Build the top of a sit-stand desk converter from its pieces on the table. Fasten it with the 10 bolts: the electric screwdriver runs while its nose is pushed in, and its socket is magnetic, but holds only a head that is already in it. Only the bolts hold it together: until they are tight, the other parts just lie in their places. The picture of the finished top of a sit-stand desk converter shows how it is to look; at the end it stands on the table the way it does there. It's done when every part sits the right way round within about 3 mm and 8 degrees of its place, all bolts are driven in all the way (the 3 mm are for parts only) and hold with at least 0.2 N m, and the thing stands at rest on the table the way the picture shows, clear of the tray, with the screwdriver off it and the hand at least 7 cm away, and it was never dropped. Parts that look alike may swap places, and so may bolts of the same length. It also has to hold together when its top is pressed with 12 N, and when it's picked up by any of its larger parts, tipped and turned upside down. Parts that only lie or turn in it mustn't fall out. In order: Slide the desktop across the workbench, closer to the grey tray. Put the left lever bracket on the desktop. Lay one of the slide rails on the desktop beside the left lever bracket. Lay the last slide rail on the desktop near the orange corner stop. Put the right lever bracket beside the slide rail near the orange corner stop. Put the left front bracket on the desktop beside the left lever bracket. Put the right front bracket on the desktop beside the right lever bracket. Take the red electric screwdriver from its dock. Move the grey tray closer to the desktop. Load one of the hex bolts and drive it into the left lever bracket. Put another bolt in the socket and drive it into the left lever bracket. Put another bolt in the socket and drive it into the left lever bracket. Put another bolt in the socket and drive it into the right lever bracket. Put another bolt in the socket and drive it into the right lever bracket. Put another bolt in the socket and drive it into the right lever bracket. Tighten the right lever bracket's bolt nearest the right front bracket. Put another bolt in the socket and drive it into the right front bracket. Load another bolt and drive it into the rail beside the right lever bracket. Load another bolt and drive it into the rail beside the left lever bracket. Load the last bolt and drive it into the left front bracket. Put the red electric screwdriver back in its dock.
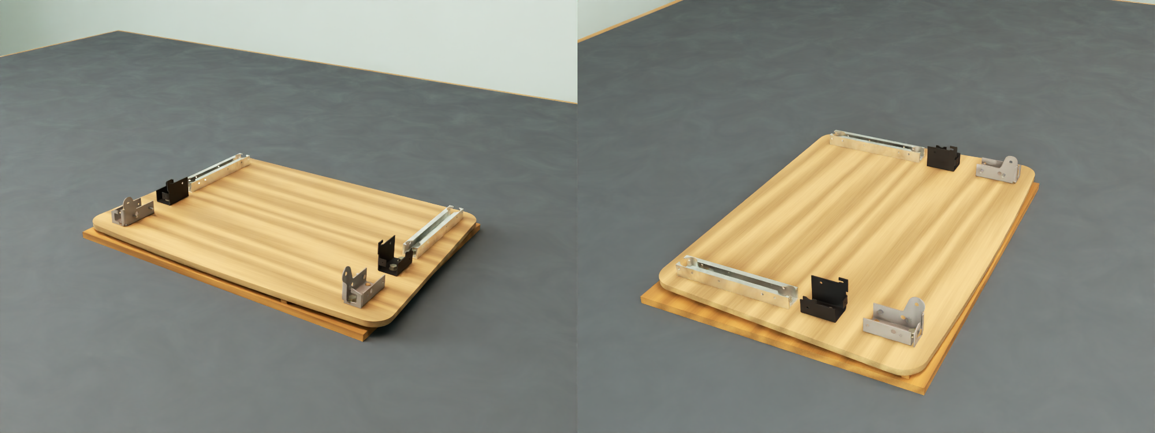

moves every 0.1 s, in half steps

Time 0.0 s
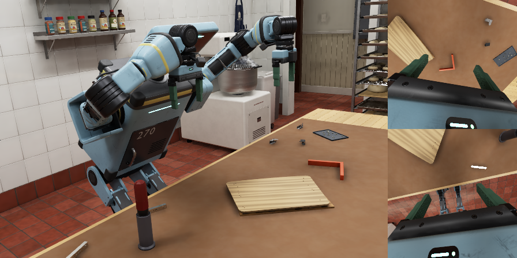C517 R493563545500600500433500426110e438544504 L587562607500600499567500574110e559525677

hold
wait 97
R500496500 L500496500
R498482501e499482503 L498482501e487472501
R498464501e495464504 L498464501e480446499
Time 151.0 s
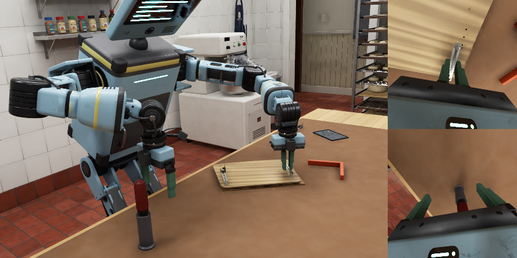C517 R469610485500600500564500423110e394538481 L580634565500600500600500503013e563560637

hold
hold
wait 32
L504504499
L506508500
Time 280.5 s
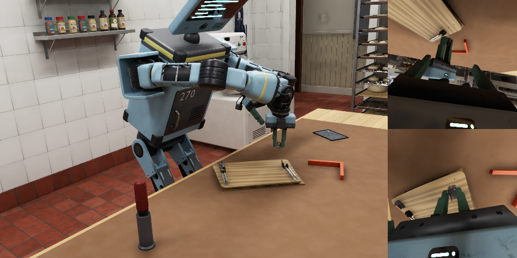C517 R581626597497600502600503491021e516545566 L576600613544572446577501564104e609577692

R512556504498472494500 L545504538538498532505
R506538500498486494500 L548506541535498529500
R501522497 L550512547530500527500
R500510500 L559514552526500522500
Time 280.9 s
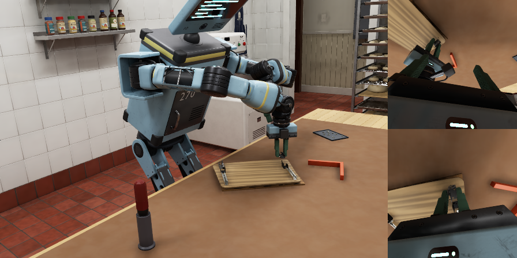C517 R582635598500600501600500504021e518550568 L587602622526591468576501565109e613571703

R498504501 L566516554522500519500
L568516555520500518500
L570516554519498516500e502480555
L572514554518498514500
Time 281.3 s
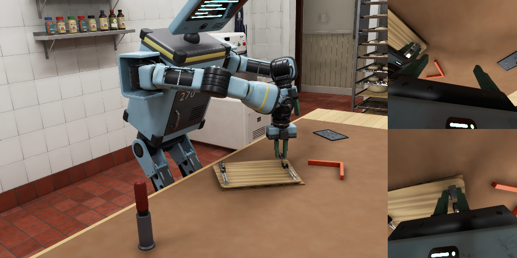C517 R582635598500600501600500504021e518550568 L602605634513598483576501565109e613567717

L570514554518500514500
L564514548518500514500
L554510539516500513500
L538506526512500508500
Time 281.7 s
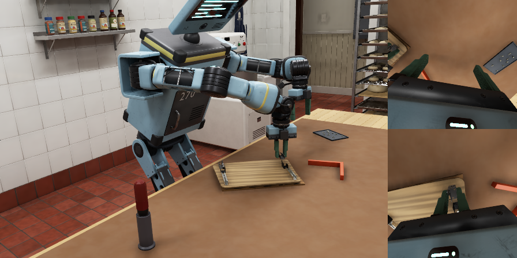C517 R582636598500600501600500504021e518550568 L616608645502600496576501565109e613565723

L522506517508500503500
L510504509
hold
L500500500
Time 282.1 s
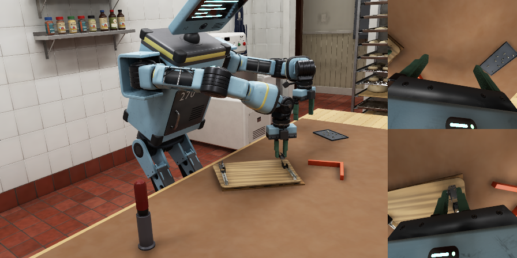C517 R582635598500600501600500504021e518550568 L619609647500600499576500565109e613565723

hold
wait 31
R500504500
R499508498503500501500
R499508498
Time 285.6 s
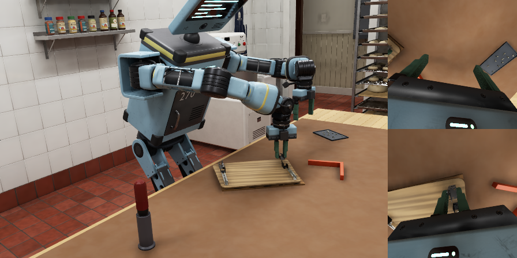C517 R582636598499600501600501504021e518551568 L619609647500600499576500566109e613565723

R499508496
R499508498
R499510498
R499508498501498502500
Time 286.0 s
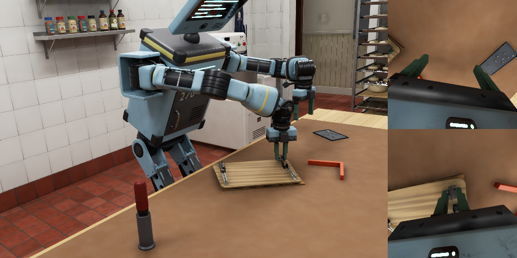C517 R582638597499600502600501504021e517553568 L619609647500600499576500566109e613565723

R499508498
R500506500502500499500
R501506502
R500506500
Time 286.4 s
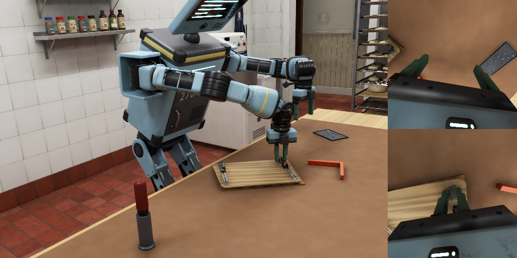C517 R582640597499600503600501505021e517554568 L619609647500600499576500566109e613565723

R500506500
R500500500
hold
hold
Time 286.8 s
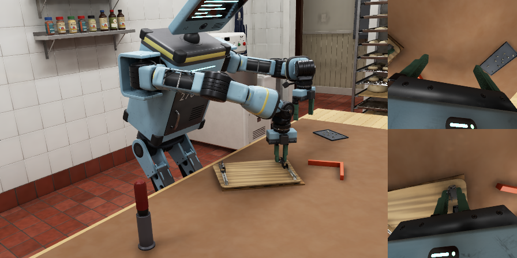C517 R582640597499600503600501505021e517554568 L619609647500600499576500566109e613565723

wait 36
R499502498
hold
R499504498
R500502500
R501502502
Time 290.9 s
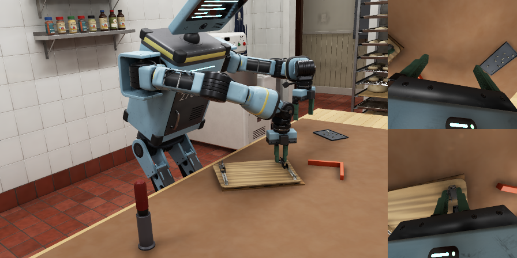C517 R582640597499600503600501504021e517554568 L619609647500600499576500566109e613565723

R499502503
R498502501
hold
R497502499
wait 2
R500502500
R500500500
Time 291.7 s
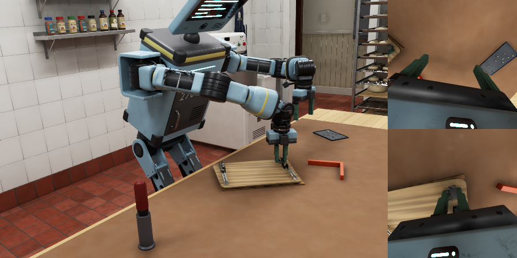C517 R582640597499600503600501504021e517554568 L619609647500600499576500566109e613565723

hold
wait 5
R499500498500500500515
R499500498500500500510
hold
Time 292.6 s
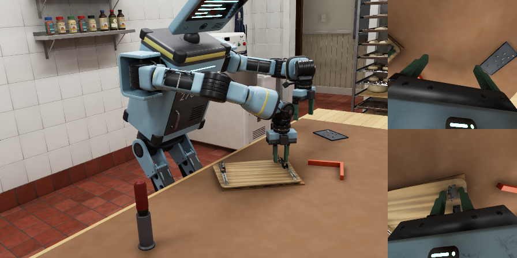C517 R582640597499600503600501504033e517554568 L619609647500600499576500566109e613565723

hold
hold
R500498500
R500494500
R500488500
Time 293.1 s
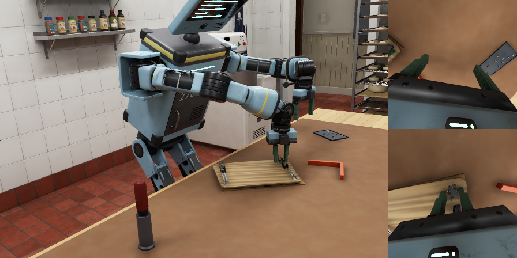C517 R582640597499600503600501505031e517554567 L619609647500600499576500566109e613565723

R500484500
R500482500
R500484500
R500488500
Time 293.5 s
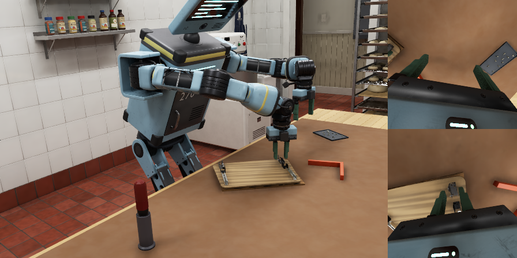C517 R582636597499600503600501504031e517552567 L619609647500600499576500566109e613565723

R501492502
hold
R500498500
hold
hold
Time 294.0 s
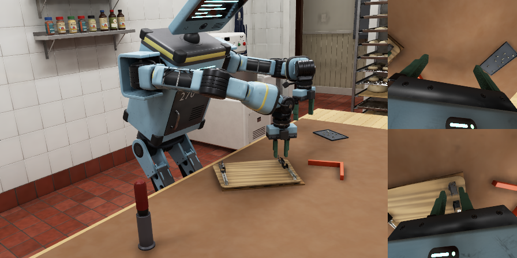C517 R582635597499600503600501504031e516551566 L619609647500600499576500566109e613565723

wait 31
R500498500 L503502503
R500492500 L512504508500502500500
R494484496498502501500 L524510517500506500500
R483474485498506501500 L537516529500510500500
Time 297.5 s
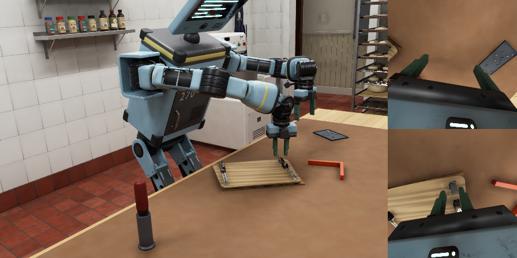C517 R581633596499600502600501504031e516550566 L622610649500600499577500564109e613565725

R471470470500510500503e474468467 L549522539500514500500
R457472456500516500500 L560528545500516500500
R446476444500520500505 L565532552500518500500
R439480436501522502500 L568532553500520500500
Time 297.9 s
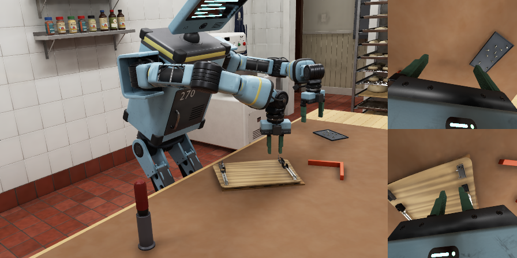C517 R573627587499600502600501493033e507544556 L635616659500600500584501554109e611564732

R436480435501524502505e437472447 L568530553499520498500
R438480434498524501500 L567530551499518498500
R437480432498524501500 L568530553500518500500
R434482433501522502500e428480459 L567532551500518500500
